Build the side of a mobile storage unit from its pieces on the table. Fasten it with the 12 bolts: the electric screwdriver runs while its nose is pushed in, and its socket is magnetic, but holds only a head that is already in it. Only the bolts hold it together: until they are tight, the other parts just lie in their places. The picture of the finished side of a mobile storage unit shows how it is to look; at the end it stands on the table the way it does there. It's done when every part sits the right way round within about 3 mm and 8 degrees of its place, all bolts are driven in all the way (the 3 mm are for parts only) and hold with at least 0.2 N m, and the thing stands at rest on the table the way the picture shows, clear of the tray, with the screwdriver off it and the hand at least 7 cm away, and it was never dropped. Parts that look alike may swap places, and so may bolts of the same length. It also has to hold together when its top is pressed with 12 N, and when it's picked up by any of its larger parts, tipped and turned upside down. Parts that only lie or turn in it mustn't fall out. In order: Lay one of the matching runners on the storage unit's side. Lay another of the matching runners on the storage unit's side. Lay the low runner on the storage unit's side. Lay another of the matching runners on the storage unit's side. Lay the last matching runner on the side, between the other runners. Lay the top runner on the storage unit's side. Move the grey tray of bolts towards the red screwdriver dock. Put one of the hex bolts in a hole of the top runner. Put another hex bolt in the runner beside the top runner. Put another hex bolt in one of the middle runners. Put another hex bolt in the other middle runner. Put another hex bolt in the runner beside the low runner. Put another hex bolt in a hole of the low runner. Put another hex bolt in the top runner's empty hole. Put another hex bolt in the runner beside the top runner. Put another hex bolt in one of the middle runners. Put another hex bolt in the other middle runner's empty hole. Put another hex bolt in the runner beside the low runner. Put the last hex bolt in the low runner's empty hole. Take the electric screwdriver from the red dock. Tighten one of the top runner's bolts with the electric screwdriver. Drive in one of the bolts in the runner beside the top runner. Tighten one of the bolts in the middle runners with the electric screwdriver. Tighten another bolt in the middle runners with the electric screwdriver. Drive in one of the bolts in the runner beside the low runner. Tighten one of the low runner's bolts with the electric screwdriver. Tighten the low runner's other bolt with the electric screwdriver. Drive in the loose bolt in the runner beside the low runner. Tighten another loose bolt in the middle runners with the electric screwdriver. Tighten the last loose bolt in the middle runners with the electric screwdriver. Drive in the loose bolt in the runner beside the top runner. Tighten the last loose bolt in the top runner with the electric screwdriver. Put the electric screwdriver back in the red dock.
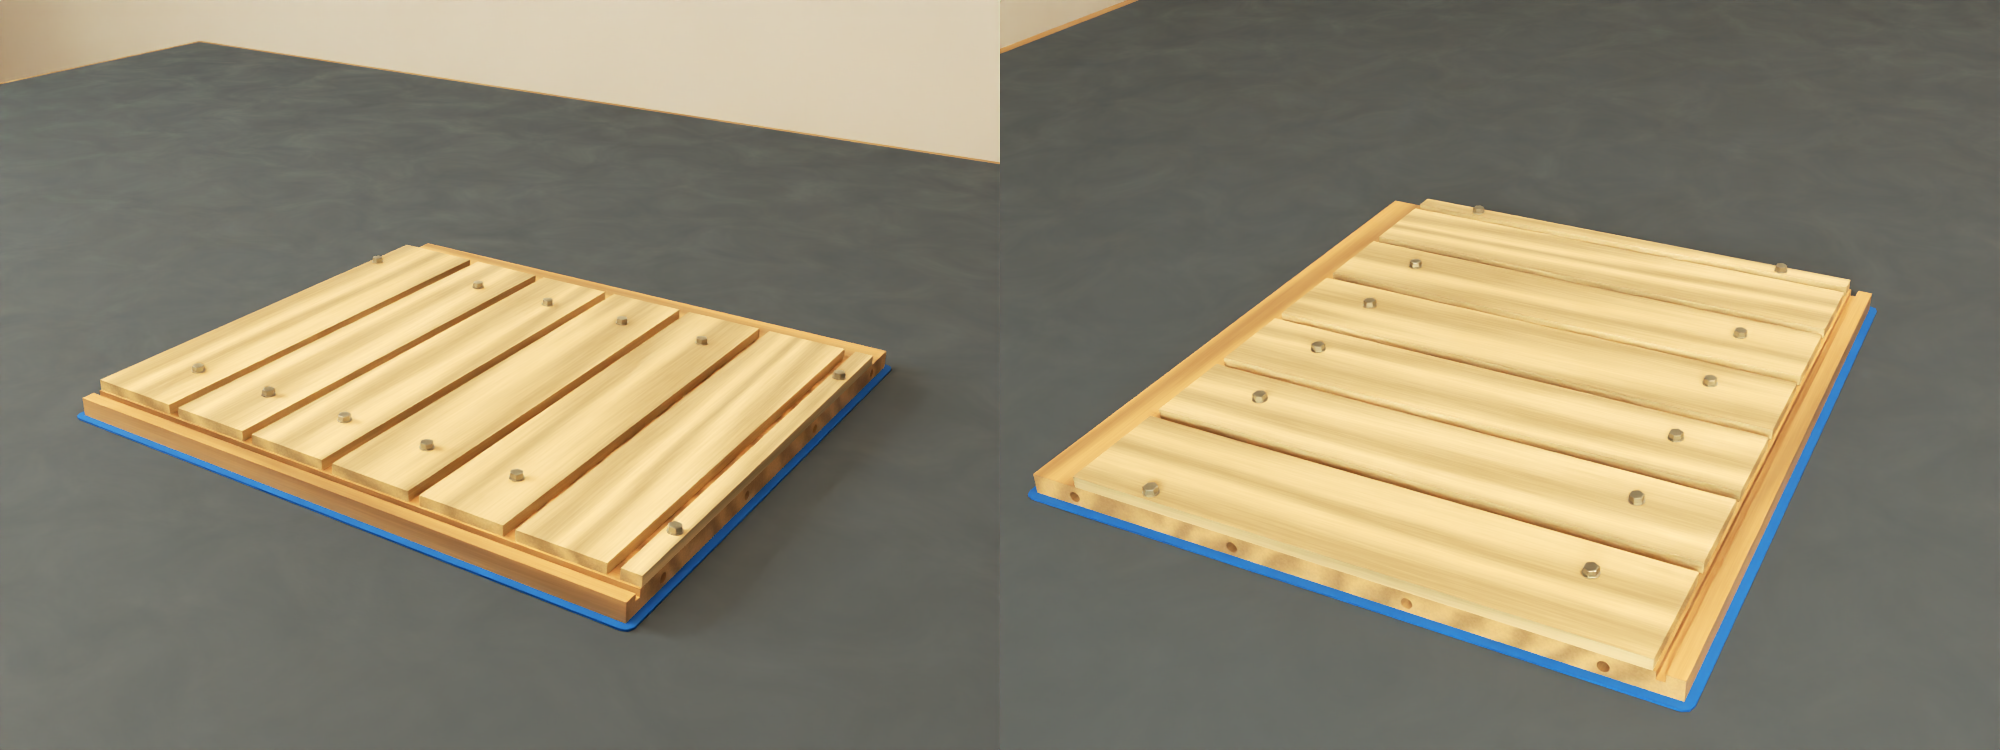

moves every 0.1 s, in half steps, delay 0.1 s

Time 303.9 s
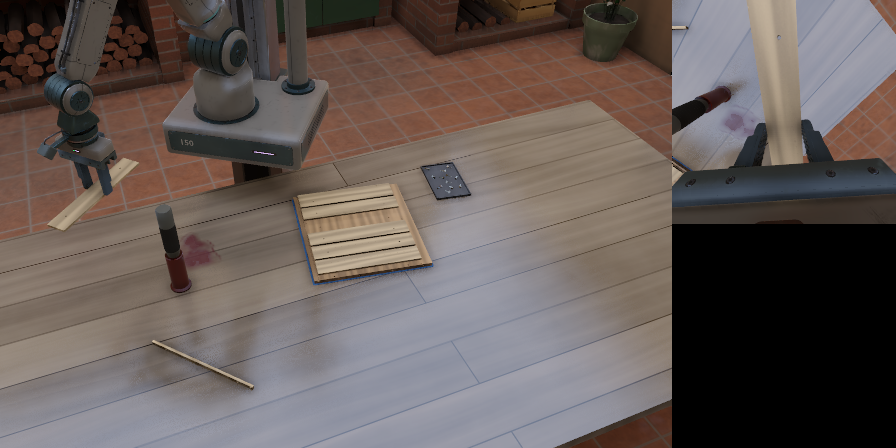C541 R373712526499600499407499536042e409587572

R568436462500470500500
R575442462500468500500
R582450462501466498500
R587456466501464498500
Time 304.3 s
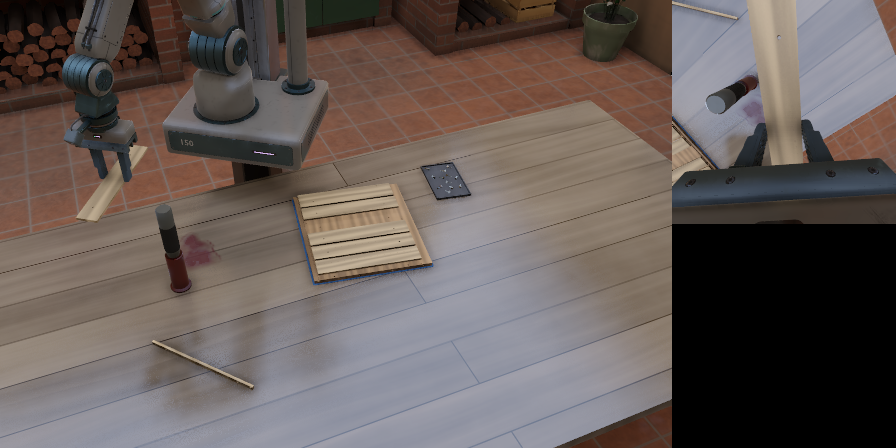C541 R389699517499600499401499512042e417583578

R594458470498464499500
R598464475498464499500
R595472479500462500500
R595478483501460498500
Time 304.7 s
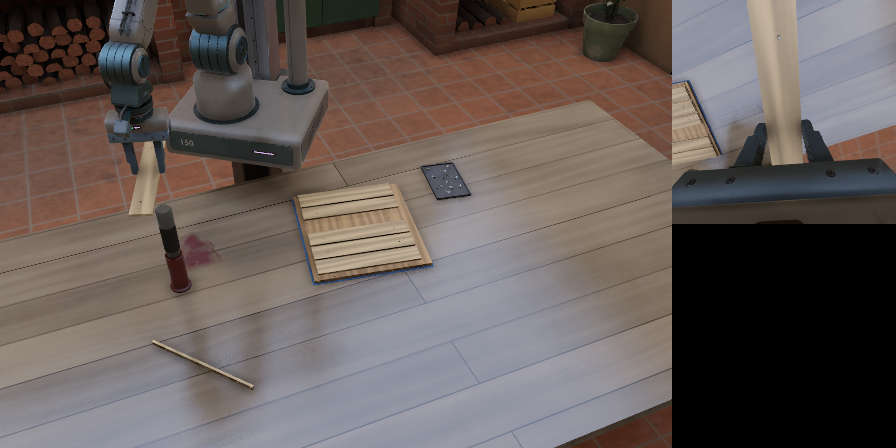C541 R409691512499600498401499484042e423581582

R599478491501460498500
R602484500500462500500
R600492507500460500500
R601498512501460498500
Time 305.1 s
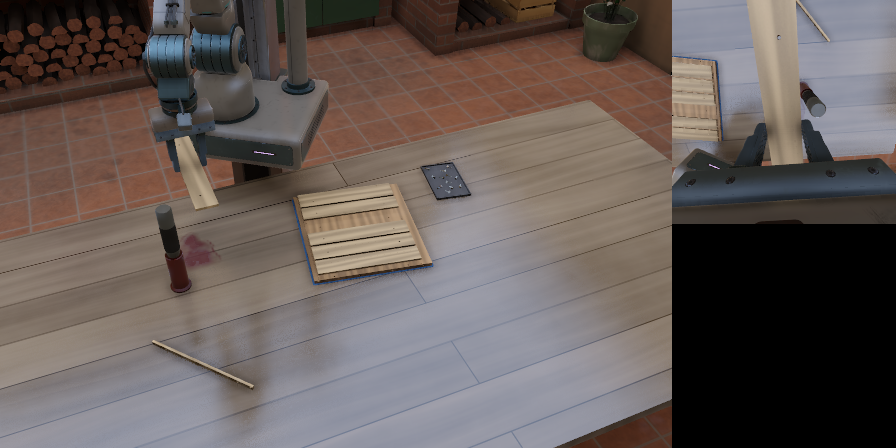C541 R431688511499600499411499455042e428581584

R602500518501460498500
R602506522498460499500
R599514525498460499500
R598522531501460498500
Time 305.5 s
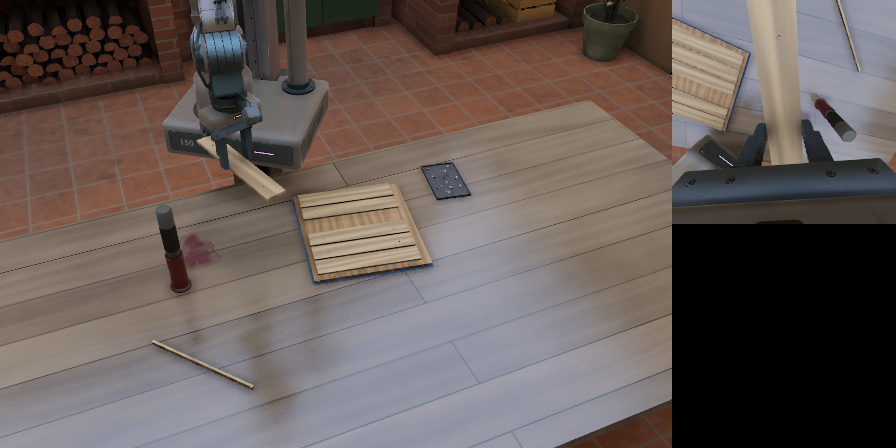C541 R454689515500600498429499430042e432581585

R596526537501460498500
R590530543500462500500
R583536548500462500500
R577542551501462498500
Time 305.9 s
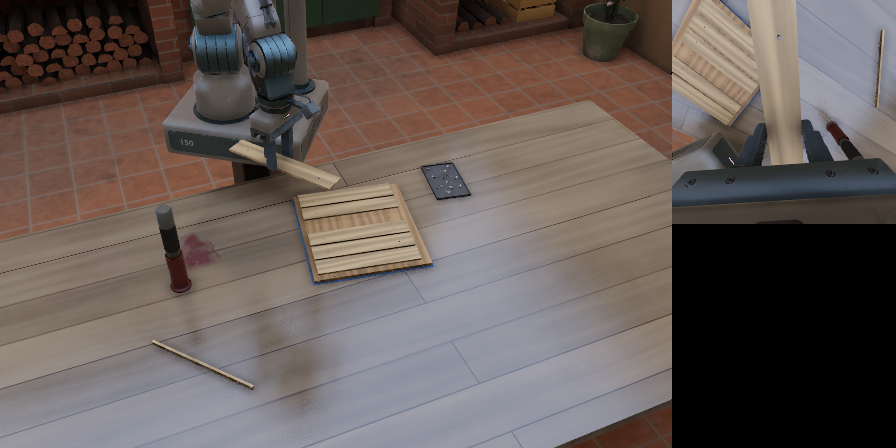C541 R474696524500600499452499412042e436582581

R574546551501464498500
R569550555500464500500
R562556558498466499500
R555560558500468497500
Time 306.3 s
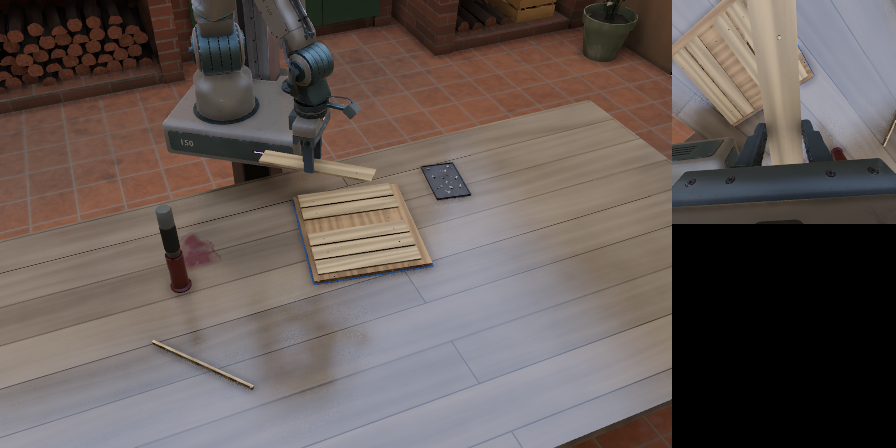C541 R489708536501600499478499403042e443584575

R548566558501470498500
R542574551500472500500
R538584544500478500500
R531588536500482500500
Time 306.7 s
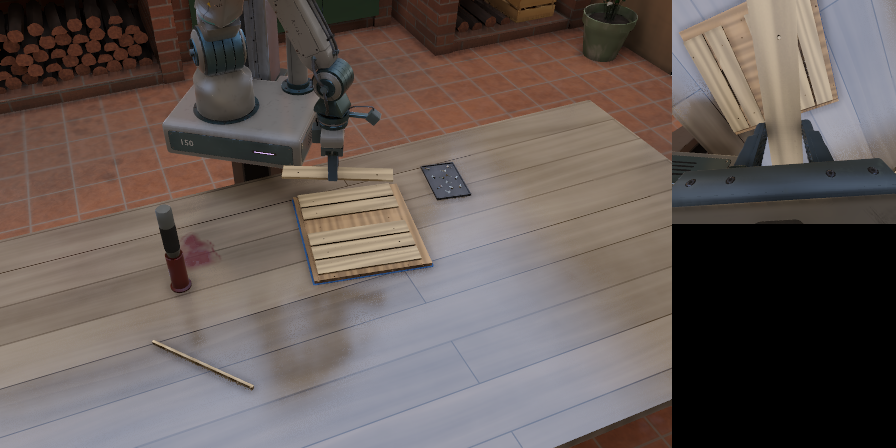C541 R499724547501600500498500400042e455591566

R524590532500482500500
R522588532500484500500
R522588532500484497500
R522588532498484499500
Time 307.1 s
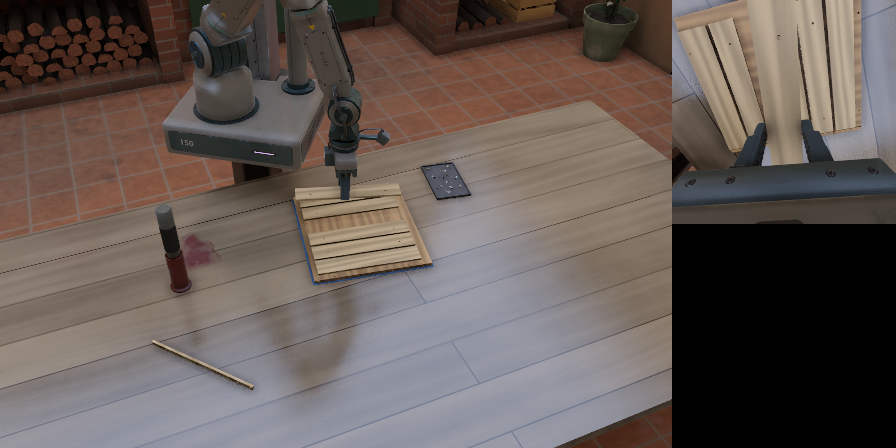C541 R504744554501600500511500401042e474603561

R519590528500486500500
R516580523500490500500
R510564517498492499500
R505544511
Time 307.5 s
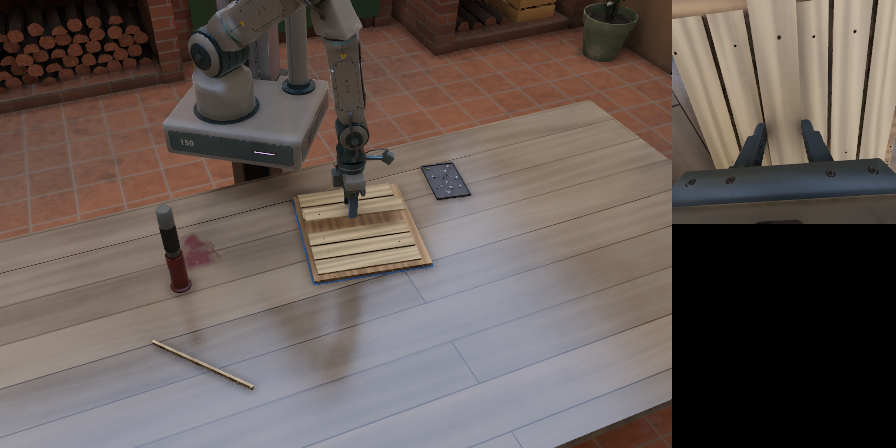C541 R508761560501600500519500402042e492616565

R500528503
R498516499500500500500
R497508500
hold
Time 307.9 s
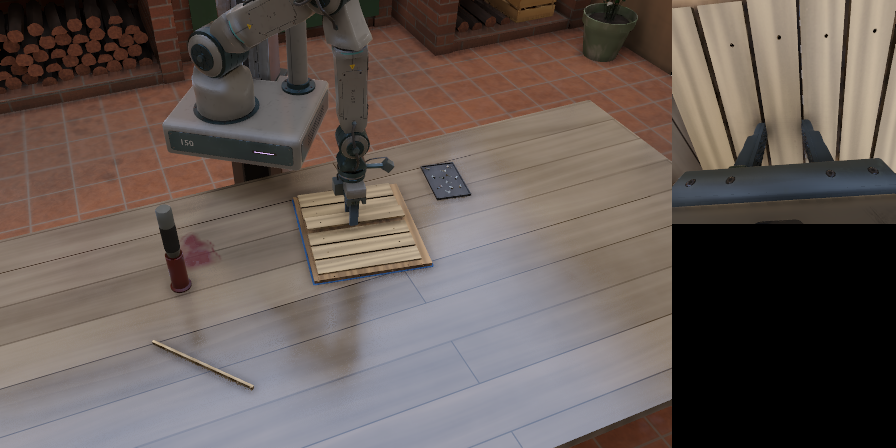C541 R508766560502600500520500402042e496620566

hold
hold
hold
hold
hold
hold
R500500500
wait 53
R500502500
R500504500
R499504502
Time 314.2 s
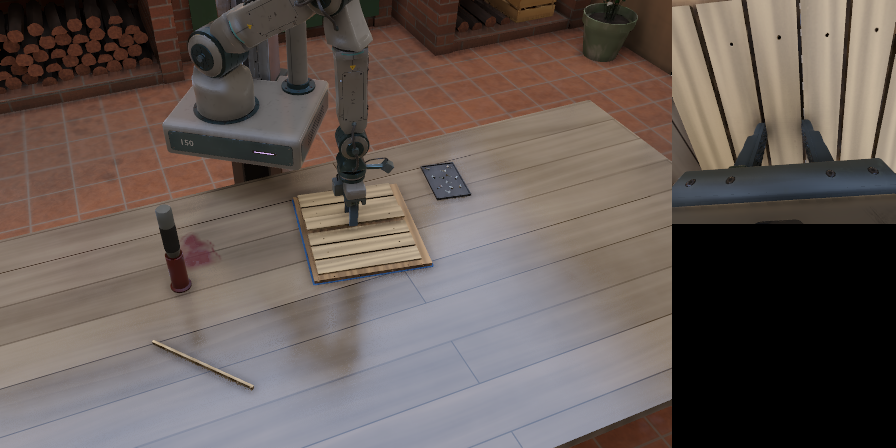C541 R508766560501600500520500402042e497620566

R499504502
hold
R500502500
R498502499
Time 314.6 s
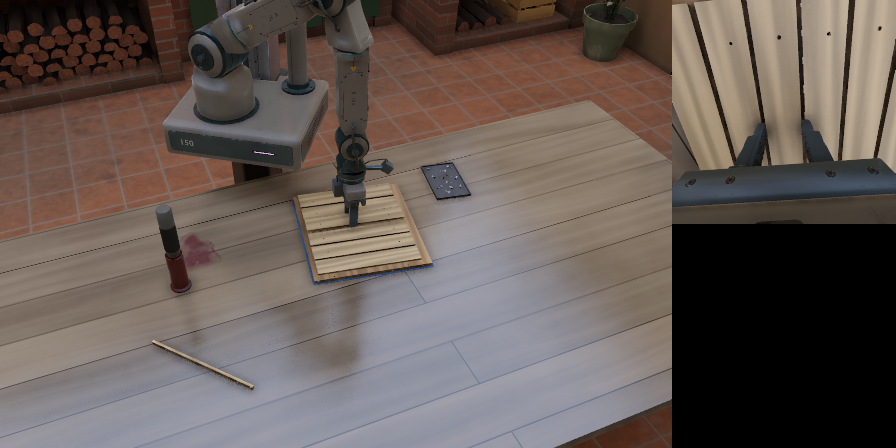C541 R507767560501600500520500402042e497621566

R497502500
R499502502
R500502500
hold
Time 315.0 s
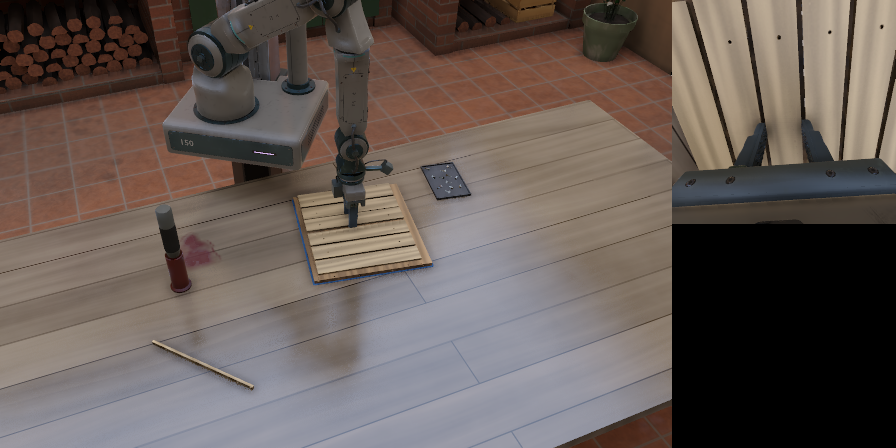C541 R507768560501600500520500402042e498621566

R500500500
hold
hold
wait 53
R500500500500500500514
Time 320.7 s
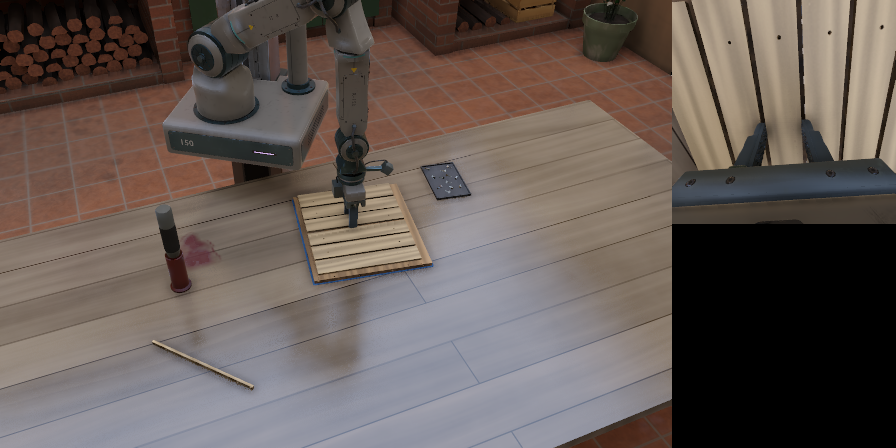C541 R507768560501600500520500402042e498621566

R500500500500500500508
hold
hold
hold
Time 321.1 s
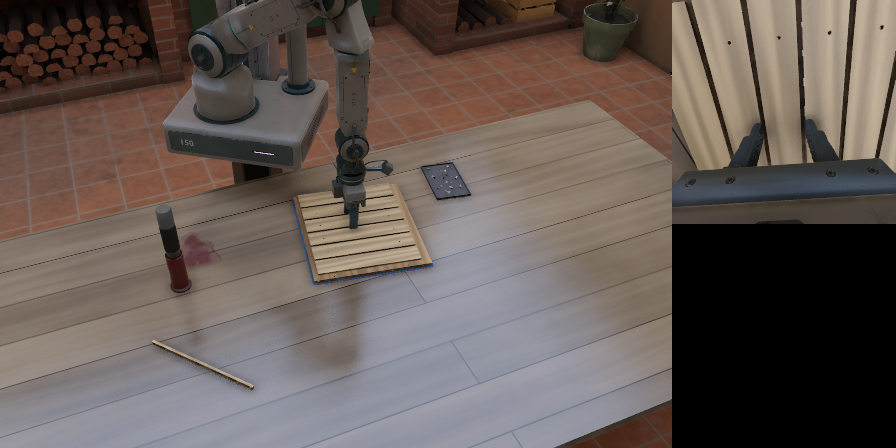C541 R507768560501600500520500402050e498622566

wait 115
R499496502
R497490500
R491482491
R483474479500498500500
R470464455500496500500
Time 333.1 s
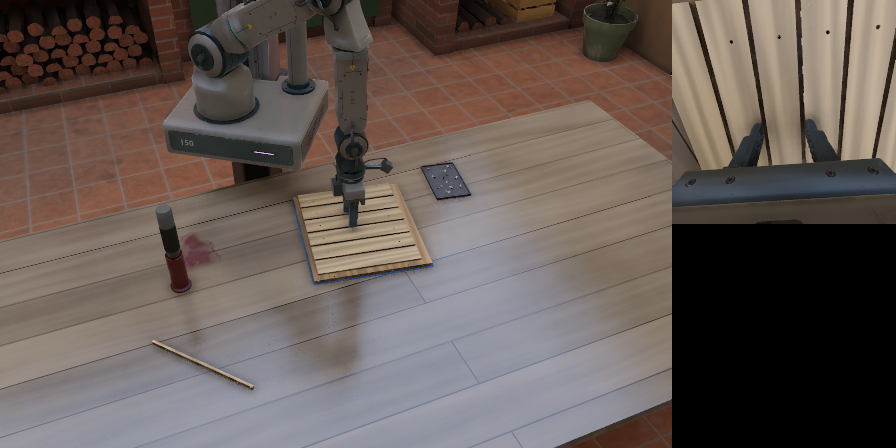C541 R506765559501600500520500402050e494618564

R460460435500494500500
R449466423500494500500
R441476420500494500496
R439484416500492500500
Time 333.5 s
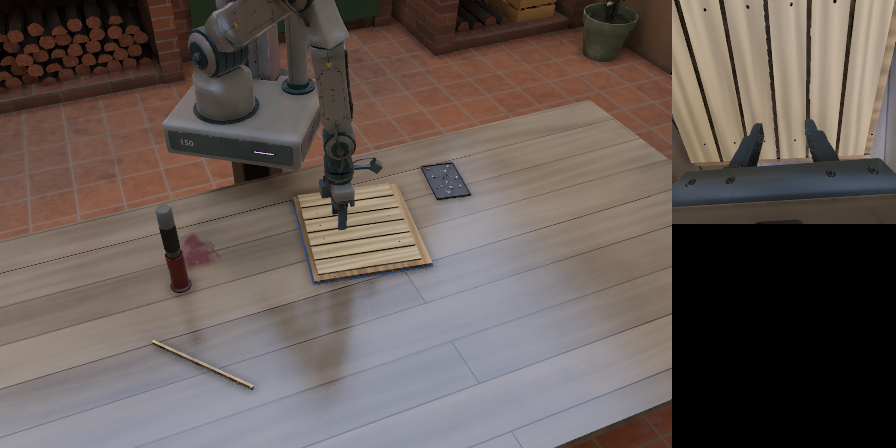C541 R497757545501600500524499403050e476612551

R440488412500492500491
R439490409500492500500
R438492410500492500490
R439490413500494500500
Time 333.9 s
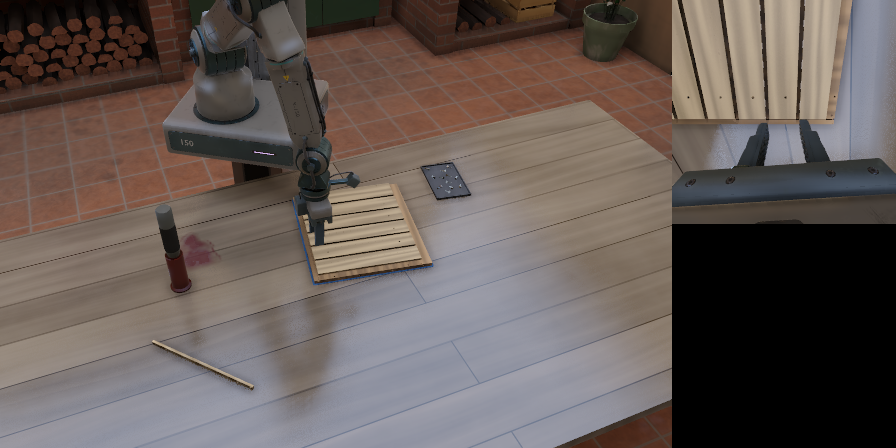C541 R484755525501600500530499405028e454613538

R441490417500494500493
R442494418500492500500
R442498416500492500497
R442500411500494500500
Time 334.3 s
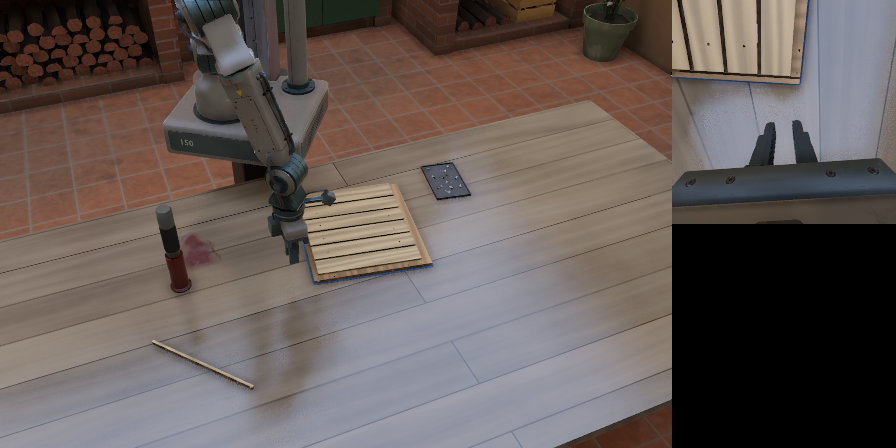C541 R471753507501600500536500407017e435617531

R444500410500494500500
R442500408500492500500
R440502407498492499500
R440502412498492499500
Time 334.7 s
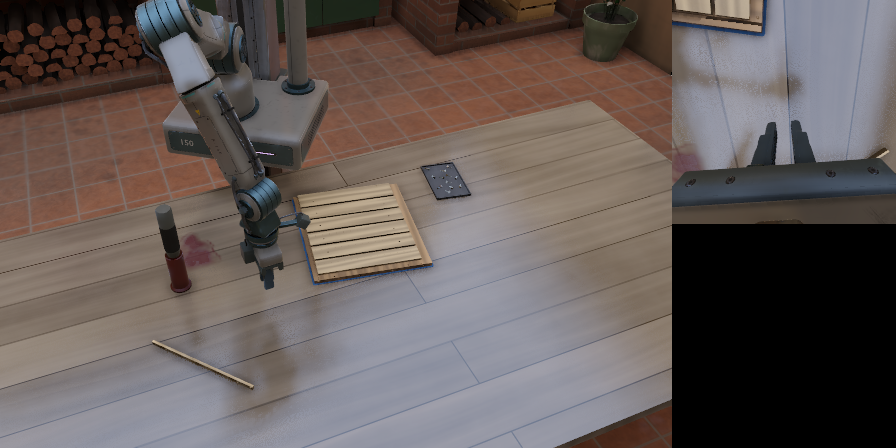C541 R458753487501600501541500409017e420625526

R438500418500492500500
R437500415500494500500
R438502410500494500500
R439506409499492502500
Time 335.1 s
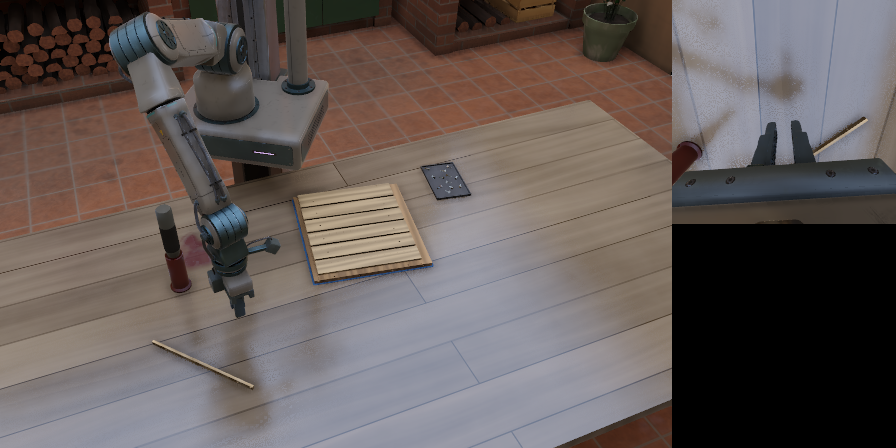C541 R445753468502600501546500411017e409636522

R442508408497492500500
R445508411498492499500
R443506417500494500500
R443504424499494502500
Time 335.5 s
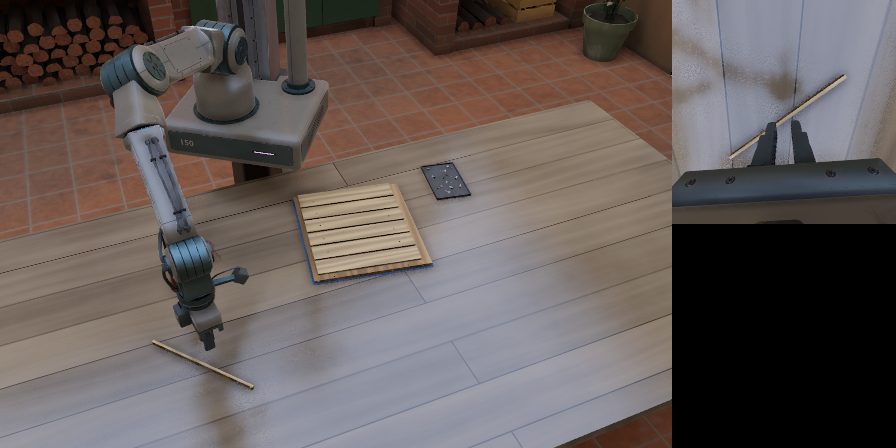C541 R432755448502600501551500414017e406650518

R449504433497494500500
R465504452
R483504471
R496502488499498502500
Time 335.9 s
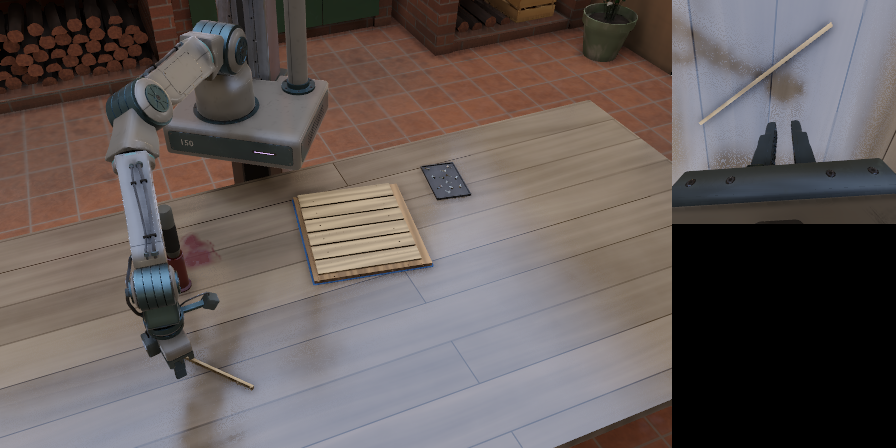C541 R423756436502600501554500416017e407661515

R500500497
hold
hold
hold
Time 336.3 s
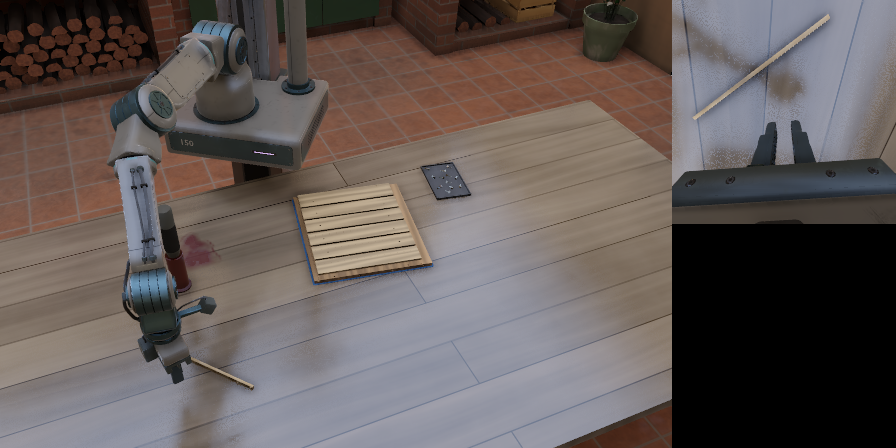C541 R422756435501600500554500416017e408662515

hold
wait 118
R500502503500504500500
R501504506500510500500
R501506513500522500500
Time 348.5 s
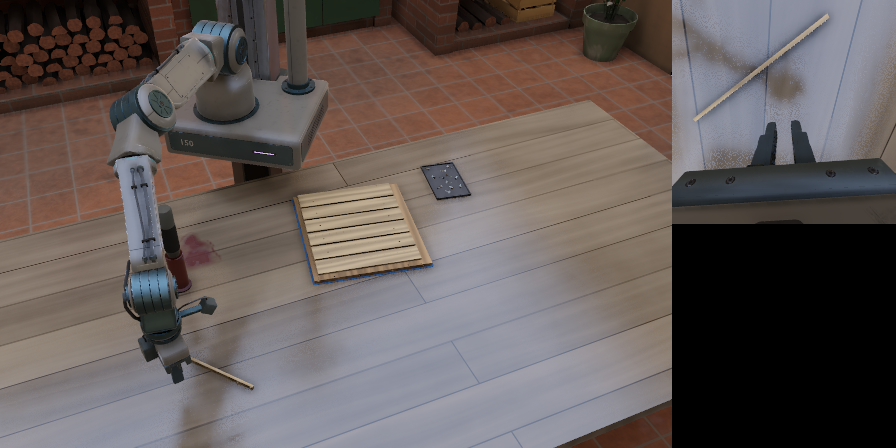C541 R423756436501600500551500414017e408661515

R504510522500536500500
R507512529500548500500
R510512534500554500500
R511516537500556500500
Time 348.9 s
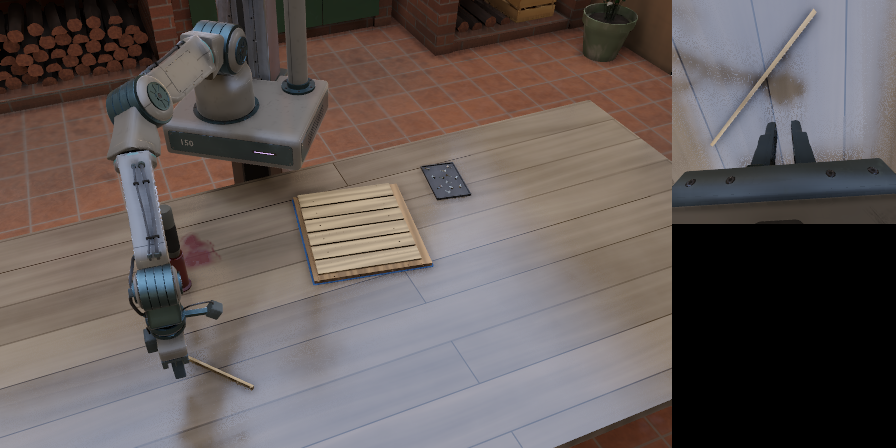C541 R424759441501600500520500402017e407656516

R510518538500558500500
R511518537500558500500
R512516535500556500500
R510516531501552498500
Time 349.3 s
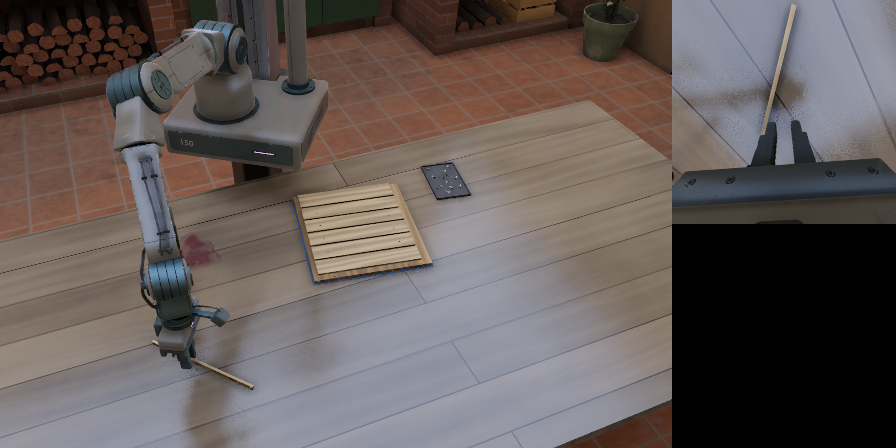C541 R426763449501600499477499403017e409649517

R509518526501544498500
R505518518500530500500
R503516509500516500500
R502510504500506500500
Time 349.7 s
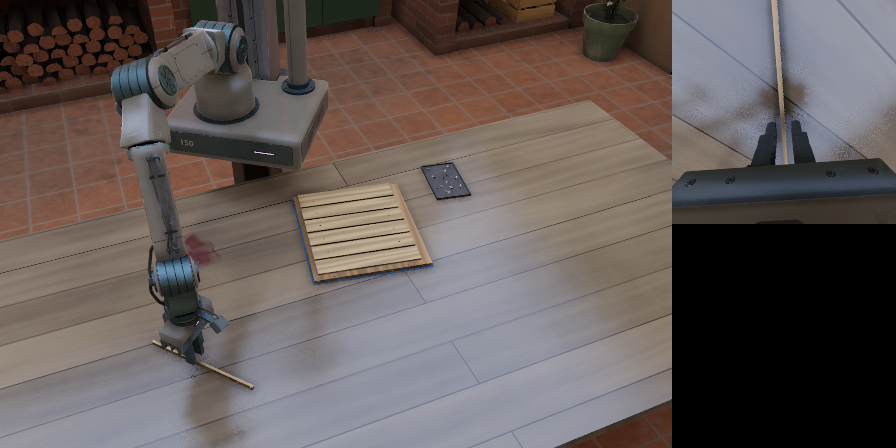C541 R427767454501600499454500411017e411648517

hold
hold
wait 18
R500502500
R500506500
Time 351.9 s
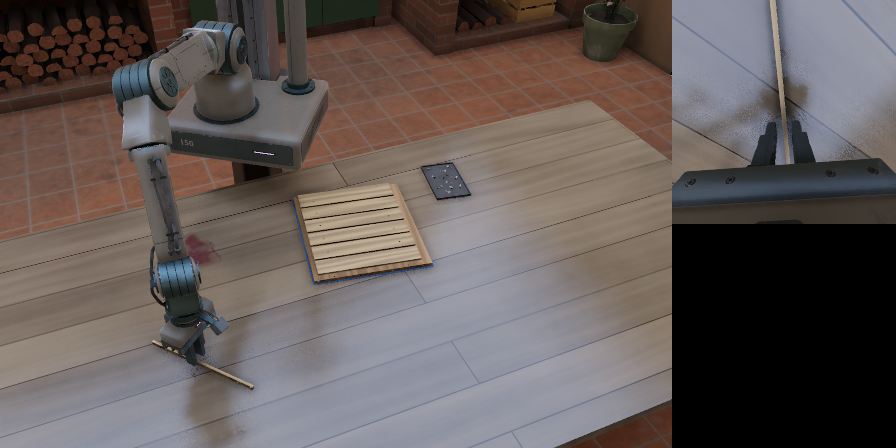C541 R427767454501600499454500411017e411649517

R500508500
R500508500
R500510500
R500510500
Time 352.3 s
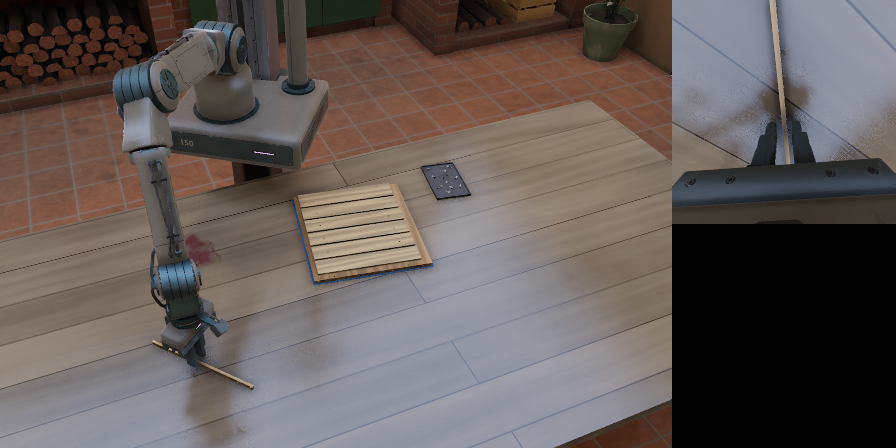C541 R427769454501600499454500411017e412650517

R500508500
R500506500
R500506500
R500506500
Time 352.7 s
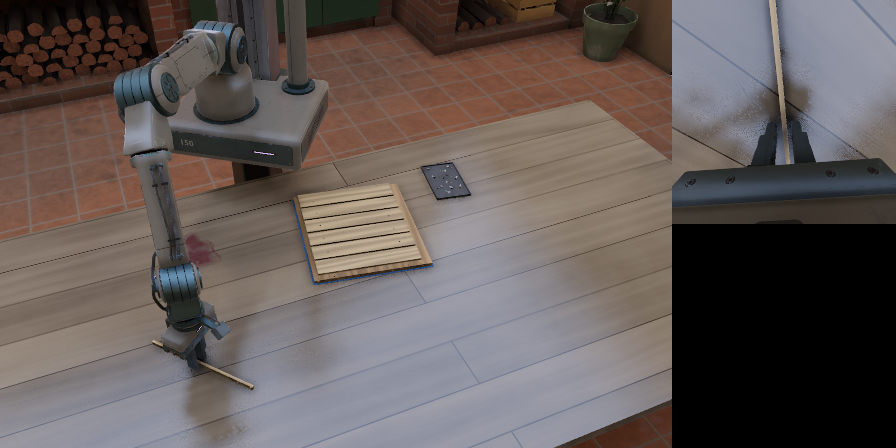C541 R427771454501600499454500411017e412651516

R498506499
R498506499
R499506502
R500500500
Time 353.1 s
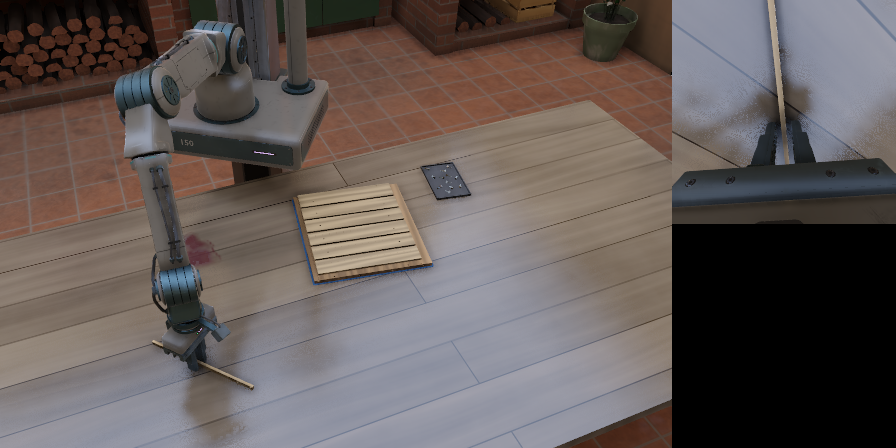C541 R427772454501600499454499411017e412652516

hold
hold
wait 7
R500498500
R500494500
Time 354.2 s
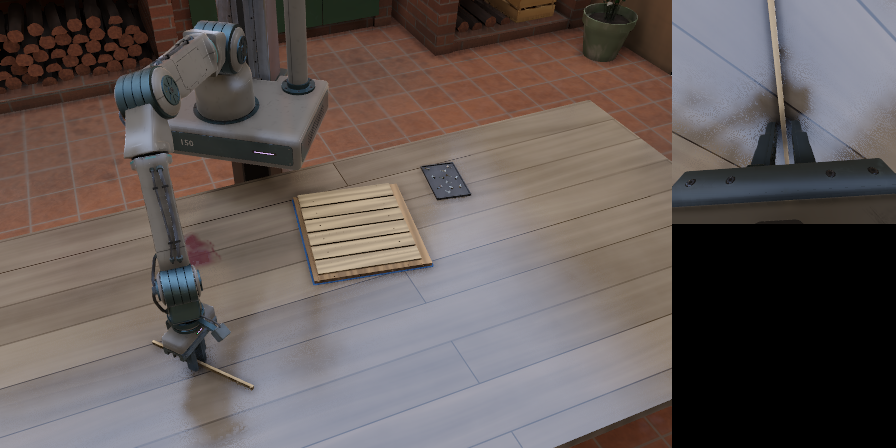C541 R427772453501600499454500411017e412652516

R500490500
R499492502
R499496502
hold
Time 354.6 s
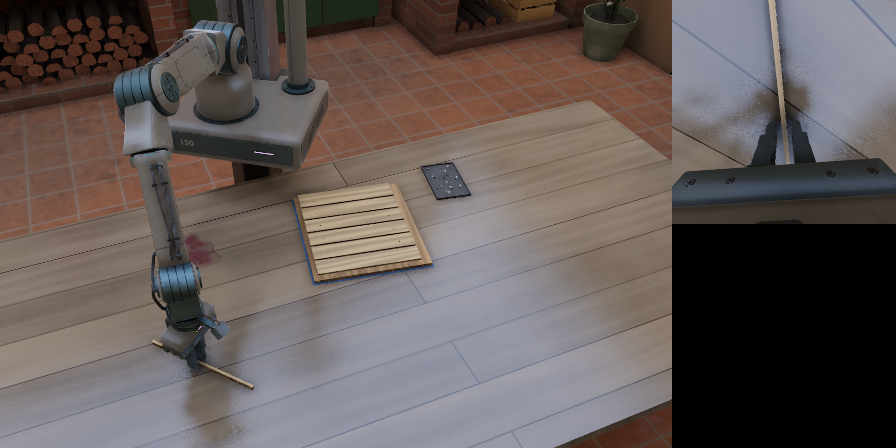C541 R427770454501600499454499411017e412651517

R502500501500500500495
hold
R500500500500500500496
hold
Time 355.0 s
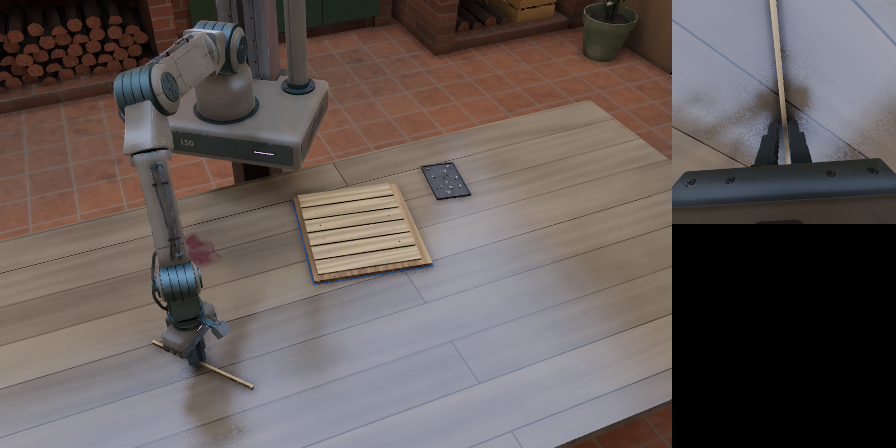C541 R427770454501600499454499411007e412651517

R500500500500500500497
hold
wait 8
R500498500
R500496500
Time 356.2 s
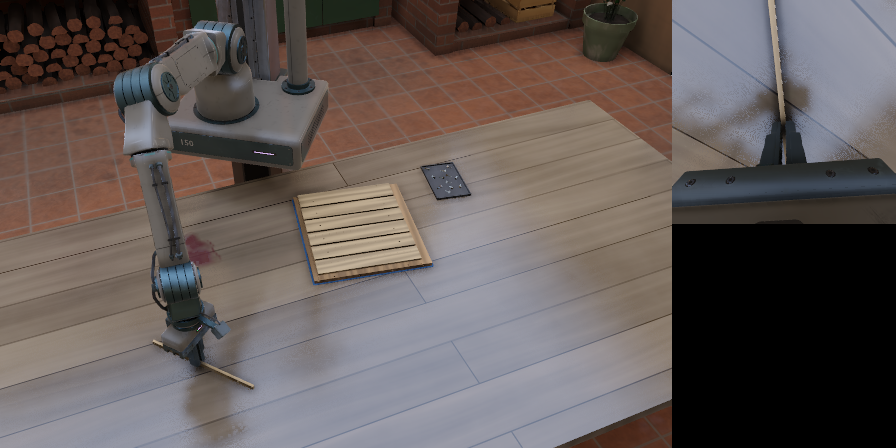C541 R427770454501600499454499411005e412651517

R500492500
R500486503503500500500
R504486512508500496500
R511492527517500490500
